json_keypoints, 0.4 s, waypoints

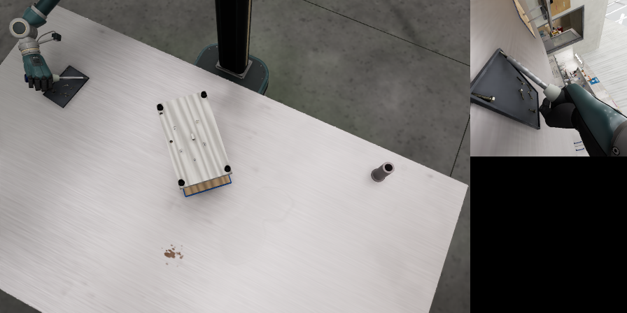R 599 -412 29, 60 12 -79, 33 87 38, 0, tips 35 64 102, 20 38 68, 6 36 68, -9 33 63, -22 31 61. Base. Camera 885 477 1310, -28 -13 -95, -44 90 1
{"arm": {"points": [527.1, -426.0, 123.3, 596.1, -420.6, 24.7, 602.6, -403.2, 32.3], "thumb": [35.1, 64.0, 102.3], "index": [20.0, 37.8, 68.1], "middle": [6.0, 36.4, 67.7], "ring": [-9.0, 32.7, 63.2], "little": [-22.2, 31.2, 60.5]}, "base": [0.0, 0.0, 0.000]}

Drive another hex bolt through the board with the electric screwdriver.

{"arm": {"points": [529.6, -427.9, 131.8, 598.5, -422.5, 33.2, 605.1, -405.2, 40.8], "thumb": [34.5, 65.4, 101.4], "index": [20.0, 44.8, 57.1], "middle": [6.0, 43.4, 59.7], "ring": [-11.0, 41.7, 54.2], "little": [-22.2, 41.2, 47.5]}}
